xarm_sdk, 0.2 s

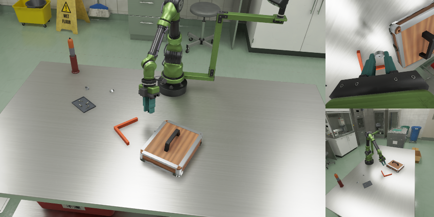R 330 -87 101, 32 5 -94, 56 80 23, 27. Camera 1494 81 1092, -76 -7 -64, -11 99 3
arm.set_servo_cartesian([329.7, -86.9, 101.2, 166.1, 13.2, 141.8])
arm.set_gripper_position(244)

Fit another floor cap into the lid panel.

arm.set_servo_cartesian([339.1, -64.4, 98.2, 168.8, 16.0, 156.5])
arm.set_gripper_position(190)
